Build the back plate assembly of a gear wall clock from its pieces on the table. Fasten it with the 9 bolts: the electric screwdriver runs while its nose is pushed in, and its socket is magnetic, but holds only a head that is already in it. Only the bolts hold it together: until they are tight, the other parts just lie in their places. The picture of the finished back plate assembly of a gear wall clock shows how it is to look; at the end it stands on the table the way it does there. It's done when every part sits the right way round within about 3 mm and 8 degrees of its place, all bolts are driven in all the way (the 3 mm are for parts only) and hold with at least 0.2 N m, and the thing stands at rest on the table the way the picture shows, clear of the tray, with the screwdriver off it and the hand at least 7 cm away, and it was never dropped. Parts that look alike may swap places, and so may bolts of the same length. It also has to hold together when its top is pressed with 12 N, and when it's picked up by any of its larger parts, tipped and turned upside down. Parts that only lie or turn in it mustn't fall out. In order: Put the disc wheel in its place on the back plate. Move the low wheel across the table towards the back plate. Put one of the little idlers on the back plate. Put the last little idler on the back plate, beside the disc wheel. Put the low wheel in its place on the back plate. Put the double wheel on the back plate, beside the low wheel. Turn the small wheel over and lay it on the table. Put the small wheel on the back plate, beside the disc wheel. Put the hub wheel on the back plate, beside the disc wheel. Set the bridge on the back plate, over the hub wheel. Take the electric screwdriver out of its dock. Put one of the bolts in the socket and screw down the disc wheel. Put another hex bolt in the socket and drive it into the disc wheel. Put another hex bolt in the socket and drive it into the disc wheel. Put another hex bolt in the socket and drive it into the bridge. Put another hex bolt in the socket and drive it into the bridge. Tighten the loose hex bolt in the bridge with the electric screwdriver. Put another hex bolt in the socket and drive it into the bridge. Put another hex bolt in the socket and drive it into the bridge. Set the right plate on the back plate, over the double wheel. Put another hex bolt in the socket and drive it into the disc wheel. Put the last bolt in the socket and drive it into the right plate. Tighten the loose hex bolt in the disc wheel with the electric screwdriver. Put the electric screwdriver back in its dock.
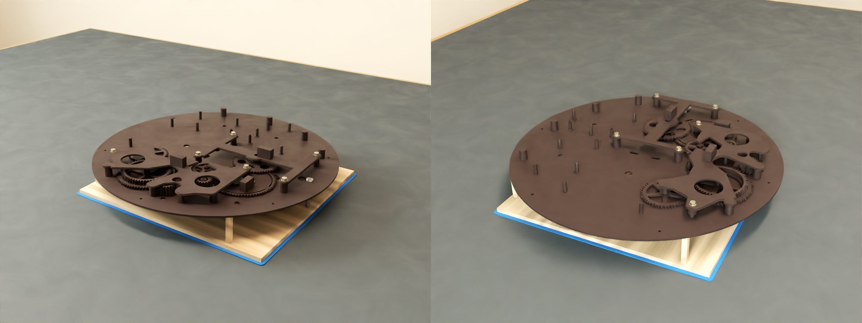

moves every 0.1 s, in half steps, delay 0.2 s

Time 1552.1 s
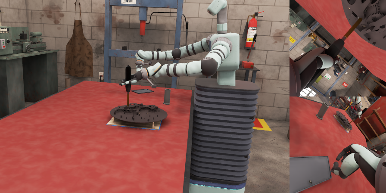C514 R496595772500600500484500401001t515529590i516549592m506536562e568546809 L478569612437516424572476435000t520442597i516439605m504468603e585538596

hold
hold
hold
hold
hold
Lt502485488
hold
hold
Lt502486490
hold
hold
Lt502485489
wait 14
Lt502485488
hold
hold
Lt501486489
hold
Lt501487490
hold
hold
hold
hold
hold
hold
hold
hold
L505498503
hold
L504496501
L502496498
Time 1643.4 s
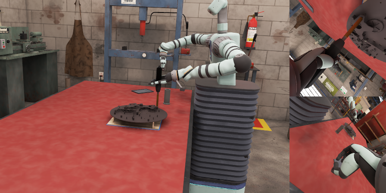C514 R542580806500600500484500401001t515529590i515550592m506537562e608515852 L516568623414513450546477415000t520442597i517439605m504467603e622531587

L502496498
L499496496
L499496496
L501496496
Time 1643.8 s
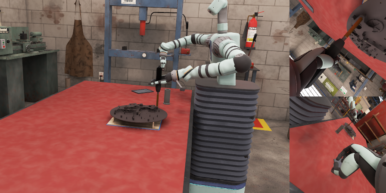C514 R542580806500600500484500401001t515529590i515550592m506537562e608515852 L516568622414513450546477414000t520442597i517439605m504467603e622531587

hold
L504496501
L505494503
L505496503
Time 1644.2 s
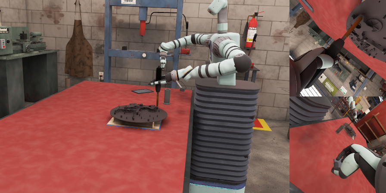C514 R542580806500600500484500401001t515529590i515550592m506537562e608515852 L516568622414513450546477415000t520442597i517439605m504467603e622531587

L505496503
hold
hold
hold
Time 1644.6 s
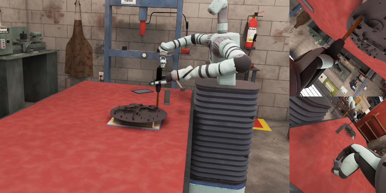C514 R542580806500600500484500401001t515529590i515550592m506537562e608515852 L516568622414513450546477415000t520442597i517439605m504467603e622532587

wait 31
L502498500
L502504500
L502510502
L502512500
L502510498
hold
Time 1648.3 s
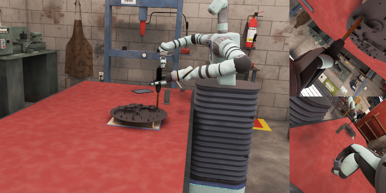C514 R542580806500600500484500401001t515529590i515550592m506537562e608515852 L516569623414513450546477414000t520442597i517439605m504467603e622533588

hold
L502506498m500503498
hold
Le511530506
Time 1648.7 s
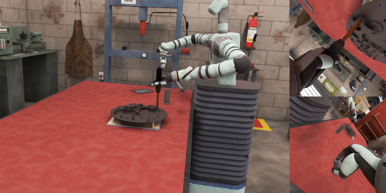C514 R542580806500600500484500401001t515529590i515550592m506537562e608515852 L516570623414514450546477414000t519442597i517439605m504467603e622533587

Re498494500 Lt502485488m500502499
L502502498
hold
Lt502485489
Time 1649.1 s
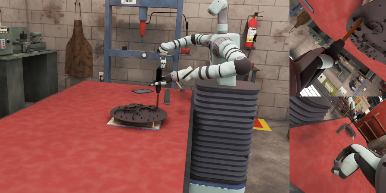C514 R542580806500600500484500401001t515529590i515550592m506537562e608514852 L516570623415514450546477414000t519442597i516439605m504468602e623535588

hold
hold
hold
hold
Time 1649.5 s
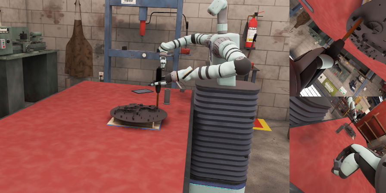C514 R542580806500600500484500401001t515529590i515550592m506537562e608514852 L516570623414514450546477414000t519442597i517439605m504468602e623535588

L504504497
Lm500501499
hold
L502504500
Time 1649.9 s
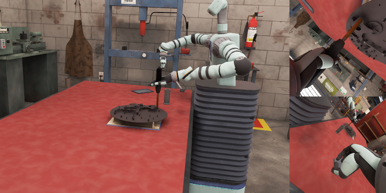C514 R542580806500600500484500401001t515529590i515550592m506537562e608514852 L516570623414514450546477414000t519442597i517439605m504468602e623535588

hold
hold
hold
L502504498
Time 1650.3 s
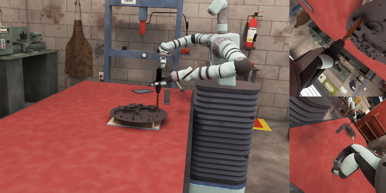C514 R542580806500600500484500401001t515529590i515550592m506537562e608514852 L516570623414514450546477414000t519442597i517439605m504467602e623535588

hold
Lm500501500
hold
L504504497
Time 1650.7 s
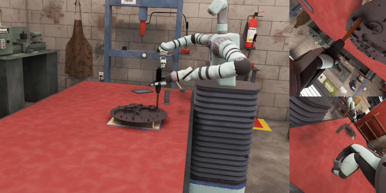C514 R542580806500600500484500401001t515529590i515550592m506537562e608514852 L516570623414514450546477414000t519442597i517439605m504467602e623535588

Lm500502499
hold
hold
hold
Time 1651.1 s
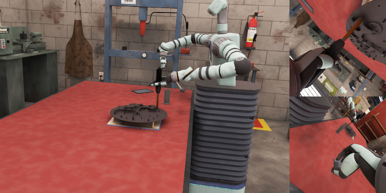C514 R542580806500600500484500401001t515529590i515550592m506537562e608514852 L516570623414514450546477414000t519442597i517439605m504467603e623535588

L502504500
hold
L502504498
Li500512497
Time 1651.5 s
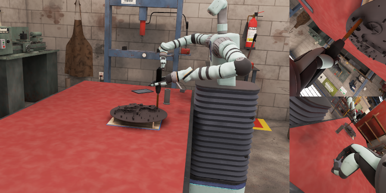C514 R542580806500600500484500401001t515529590i515550592m506537562e608514852 L516570623415514450546477414000t520442597i517439605m504467603e623536588

Lt502484488
hold
hold
hold
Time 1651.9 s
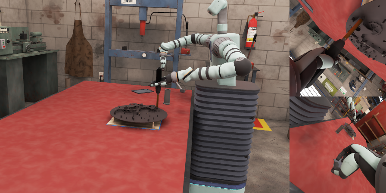C514 R542580806500600500484500401001t515529590i515550592m506537562e608514852 L516570623414514450546477414000t520443597i516439605m504466603e623536588

hold
hold
hold
hold
